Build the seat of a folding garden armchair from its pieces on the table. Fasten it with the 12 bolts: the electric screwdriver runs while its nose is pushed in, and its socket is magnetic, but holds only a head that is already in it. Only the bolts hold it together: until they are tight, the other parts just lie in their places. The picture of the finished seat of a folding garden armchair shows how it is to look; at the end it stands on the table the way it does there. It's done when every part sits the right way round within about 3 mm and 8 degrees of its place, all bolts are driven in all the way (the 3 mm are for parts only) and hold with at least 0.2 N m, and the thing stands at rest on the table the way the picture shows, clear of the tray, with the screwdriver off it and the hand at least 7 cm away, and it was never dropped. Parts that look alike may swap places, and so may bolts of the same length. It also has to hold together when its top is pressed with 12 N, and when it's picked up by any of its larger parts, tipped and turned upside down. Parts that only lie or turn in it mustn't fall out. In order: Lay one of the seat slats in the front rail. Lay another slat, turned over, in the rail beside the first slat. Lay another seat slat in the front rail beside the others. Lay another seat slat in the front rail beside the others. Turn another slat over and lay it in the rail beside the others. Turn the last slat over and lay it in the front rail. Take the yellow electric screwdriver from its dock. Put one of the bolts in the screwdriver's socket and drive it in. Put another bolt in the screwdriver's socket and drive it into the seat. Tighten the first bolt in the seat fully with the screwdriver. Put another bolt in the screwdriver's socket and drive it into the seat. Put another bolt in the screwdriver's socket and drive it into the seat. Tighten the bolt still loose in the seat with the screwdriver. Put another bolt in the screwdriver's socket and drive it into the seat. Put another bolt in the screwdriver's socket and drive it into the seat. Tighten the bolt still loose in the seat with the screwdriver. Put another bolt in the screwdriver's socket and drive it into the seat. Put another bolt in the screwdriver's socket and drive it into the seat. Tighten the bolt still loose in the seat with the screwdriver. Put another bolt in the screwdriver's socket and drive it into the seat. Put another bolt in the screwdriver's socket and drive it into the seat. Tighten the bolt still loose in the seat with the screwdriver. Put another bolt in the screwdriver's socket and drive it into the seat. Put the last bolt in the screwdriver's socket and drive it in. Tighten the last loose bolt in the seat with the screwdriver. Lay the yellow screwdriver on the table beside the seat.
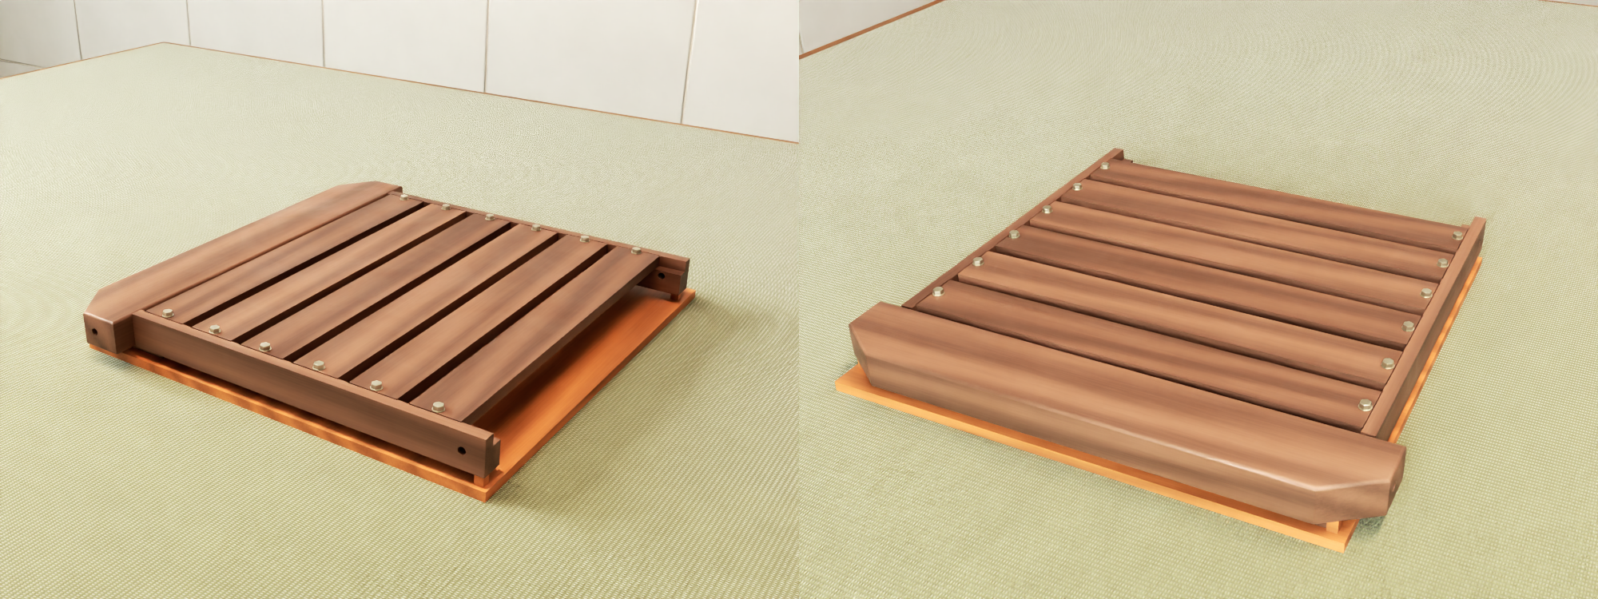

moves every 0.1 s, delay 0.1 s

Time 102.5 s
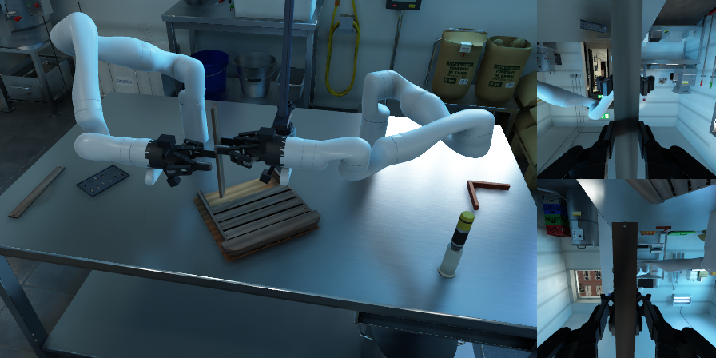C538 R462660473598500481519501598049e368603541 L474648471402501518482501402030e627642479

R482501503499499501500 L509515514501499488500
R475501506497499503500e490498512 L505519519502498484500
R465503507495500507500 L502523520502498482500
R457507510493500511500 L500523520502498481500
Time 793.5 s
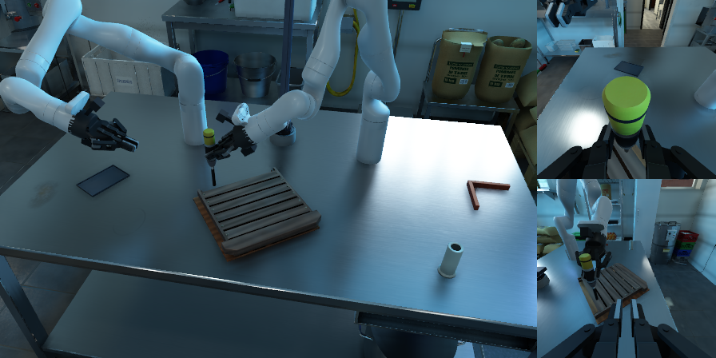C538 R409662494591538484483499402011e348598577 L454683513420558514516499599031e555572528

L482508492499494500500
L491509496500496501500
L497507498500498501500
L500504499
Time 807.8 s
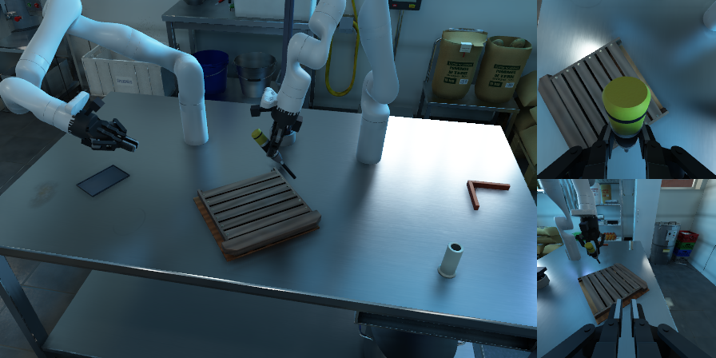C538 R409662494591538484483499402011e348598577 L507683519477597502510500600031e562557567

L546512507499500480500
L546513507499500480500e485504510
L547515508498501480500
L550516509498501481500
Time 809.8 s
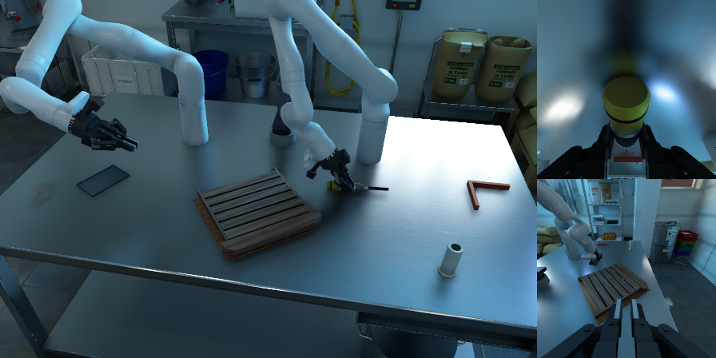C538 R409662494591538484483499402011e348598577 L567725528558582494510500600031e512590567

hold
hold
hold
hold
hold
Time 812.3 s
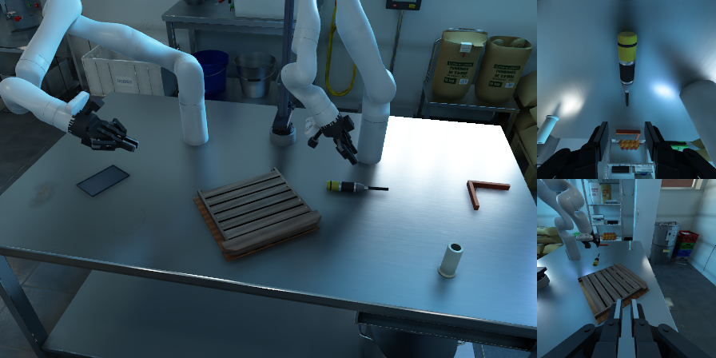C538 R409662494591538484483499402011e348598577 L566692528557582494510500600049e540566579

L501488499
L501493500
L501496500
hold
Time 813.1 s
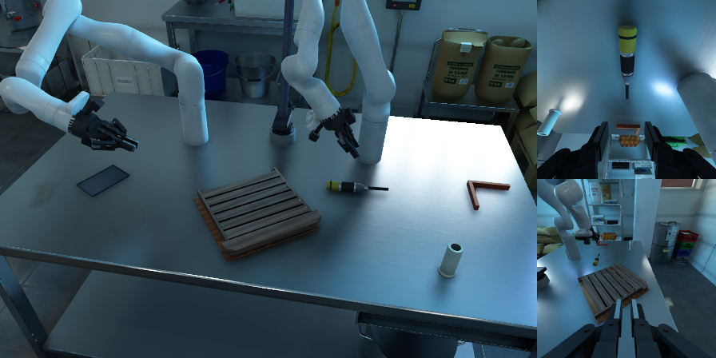C538 R409662494591538484483499402011e348598577 L567688527558581494510500600049e543565580

hold
hold
hold
hold
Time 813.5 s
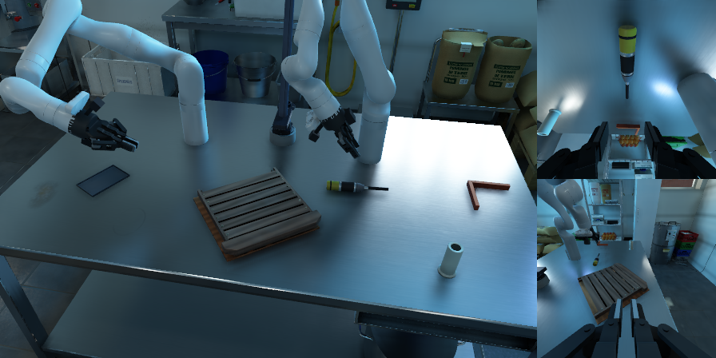C538 R409662494591538484483499402011e348598577 L567688527558581494510500600049e543565580

done
